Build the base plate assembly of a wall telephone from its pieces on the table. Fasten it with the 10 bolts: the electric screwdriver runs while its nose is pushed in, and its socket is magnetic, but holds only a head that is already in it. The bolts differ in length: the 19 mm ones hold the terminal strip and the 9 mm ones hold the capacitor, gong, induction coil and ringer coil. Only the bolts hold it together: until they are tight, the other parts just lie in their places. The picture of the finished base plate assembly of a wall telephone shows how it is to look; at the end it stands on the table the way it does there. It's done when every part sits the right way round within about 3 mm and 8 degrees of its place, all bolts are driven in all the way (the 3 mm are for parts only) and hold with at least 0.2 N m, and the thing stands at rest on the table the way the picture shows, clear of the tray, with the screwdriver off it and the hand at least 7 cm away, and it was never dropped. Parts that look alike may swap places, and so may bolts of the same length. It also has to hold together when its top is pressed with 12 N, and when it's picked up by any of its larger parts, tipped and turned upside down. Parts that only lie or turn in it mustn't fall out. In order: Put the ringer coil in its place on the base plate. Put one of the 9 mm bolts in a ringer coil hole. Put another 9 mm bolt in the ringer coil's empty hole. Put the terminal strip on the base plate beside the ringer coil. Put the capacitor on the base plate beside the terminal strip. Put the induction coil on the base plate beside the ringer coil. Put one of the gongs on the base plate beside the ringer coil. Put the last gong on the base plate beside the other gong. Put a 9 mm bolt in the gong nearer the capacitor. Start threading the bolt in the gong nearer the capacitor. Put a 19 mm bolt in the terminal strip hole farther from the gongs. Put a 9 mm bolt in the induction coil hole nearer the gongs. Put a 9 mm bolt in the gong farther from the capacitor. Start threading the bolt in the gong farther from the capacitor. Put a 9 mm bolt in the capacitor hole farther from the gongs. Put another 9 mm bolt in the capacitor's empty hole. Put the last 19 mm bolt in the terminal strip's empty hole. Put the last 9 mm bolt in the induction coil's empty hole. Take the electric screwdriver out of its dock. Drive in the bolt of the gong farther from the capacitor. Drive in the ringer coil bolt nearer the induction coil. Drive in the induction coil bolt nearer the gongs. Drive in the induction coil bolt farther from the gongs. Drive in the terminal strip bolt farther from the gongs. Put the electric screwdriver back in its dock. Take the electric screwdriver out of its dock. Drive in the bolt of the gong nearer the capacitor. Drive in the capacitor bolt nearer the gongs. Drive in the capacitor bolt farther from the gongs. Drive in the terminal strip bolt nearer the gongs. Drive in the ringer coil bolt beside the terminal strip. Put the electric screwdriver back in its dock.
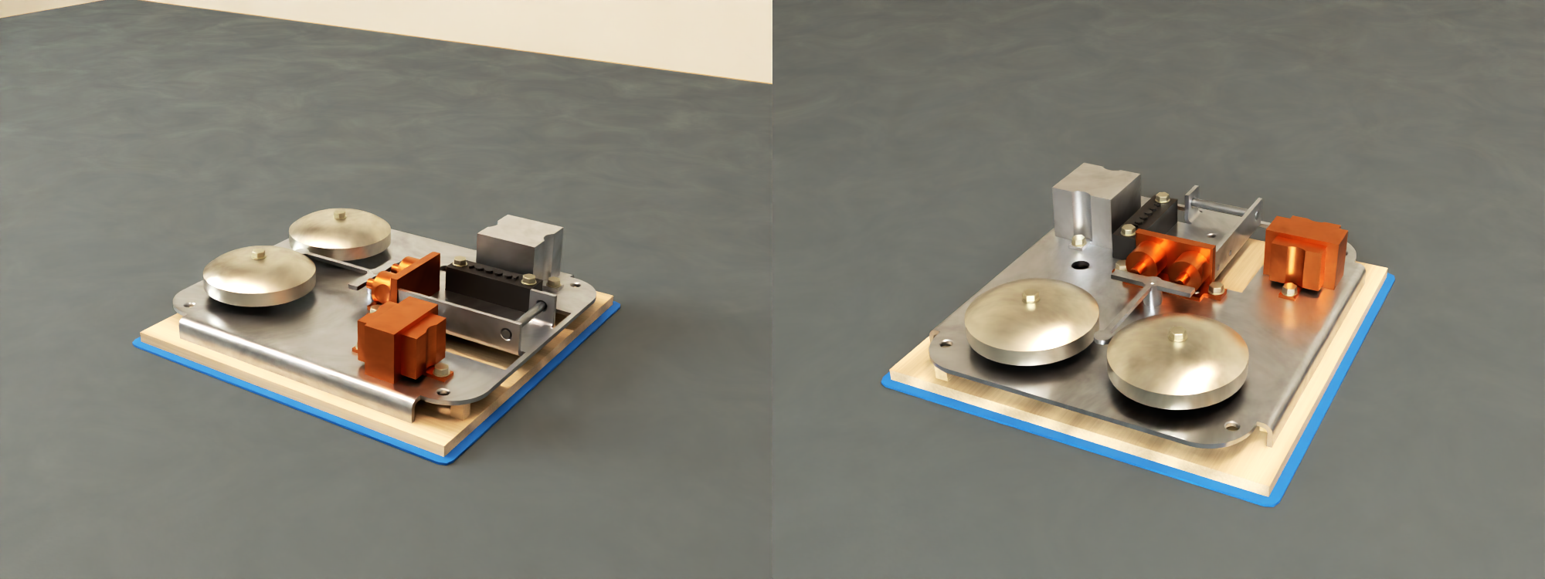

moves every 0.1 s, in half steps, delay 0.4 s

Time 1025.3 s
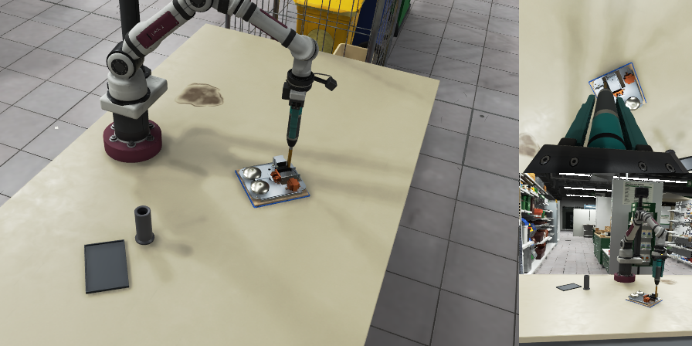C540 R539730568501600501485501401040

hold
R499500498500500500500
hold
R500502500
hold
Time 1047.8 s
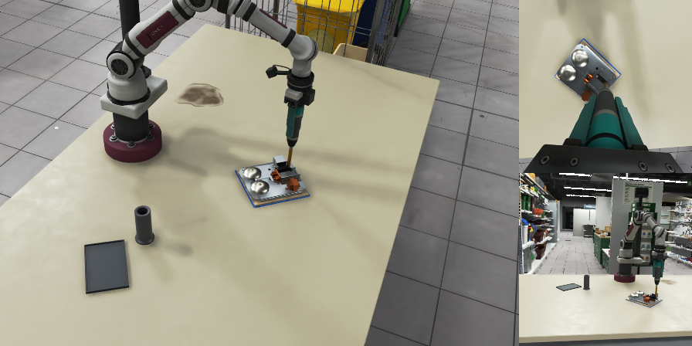C540 R540730568499600500544501590033

R500502500501400502500
R500502500500400500500
R500502500500398500500
R500502500498398501500
R500502500500400500500
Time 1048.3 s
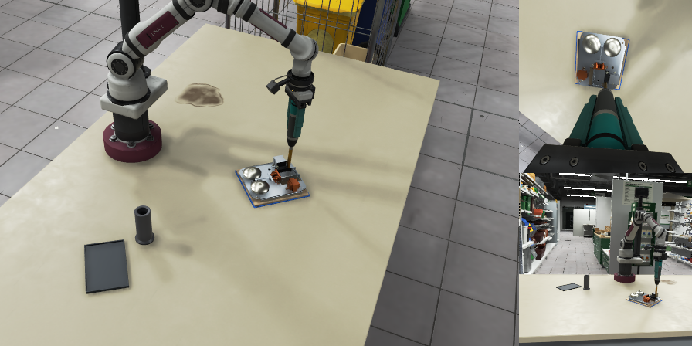C540 R540730568500600499451501587033

R501500497500398500500
R502500499500398500500
R500502500500400500500
R500502500499418498500
R500502500499458498500
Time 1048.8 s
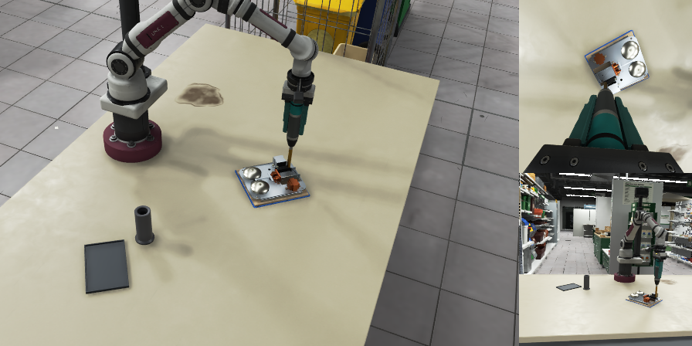C540 R540730568501600500400501509033

hold
hold
hold
hold
hold
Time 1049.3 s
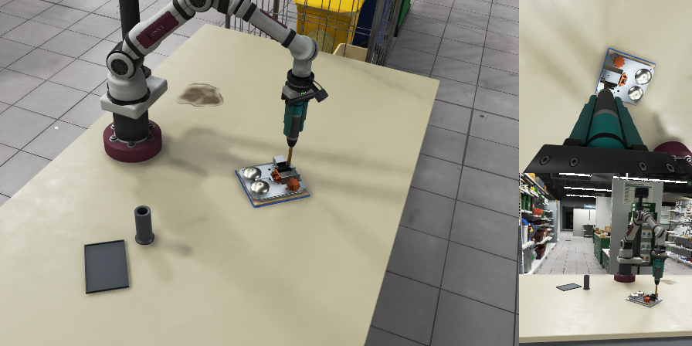C540 R540730569501600500417501445033

hold
hold
hold
hold
hold
